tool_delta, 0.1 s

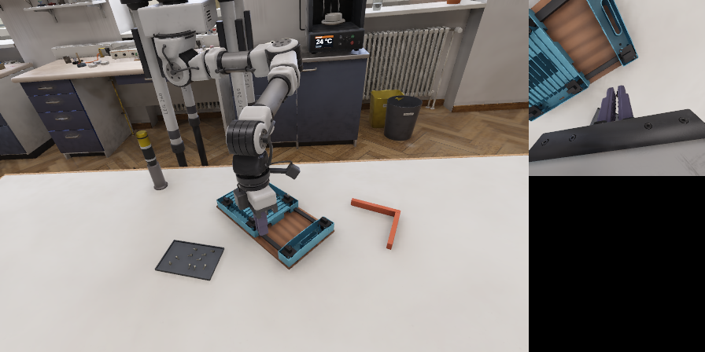R -45 472 455, 4 100 -9, 41 -10 -91, 6. Base. Camera 573, -5 58 81, 100 8 0

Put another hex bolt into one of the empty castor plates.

R531518508511492484494
